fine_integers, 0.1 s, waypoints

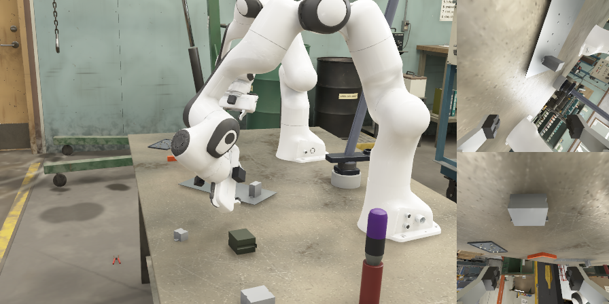R 246 -682 870, 41 42 -81, -72 70 0, 80. L 436 183 850, -66 -44 -61, -25 -64 73, 80. Camera 793 1525 1346, -23 -93 -27, -97 23 1
24612,-68158,86982,-9884,23456,3258,8000,43643,18333,84971,22368,-6700,-7396,7996

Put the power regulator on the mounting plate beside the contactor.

24694,-68126,86983,-9805,23547,3193,8000,45585,22805,84997,20020,-12034,-5390,7996
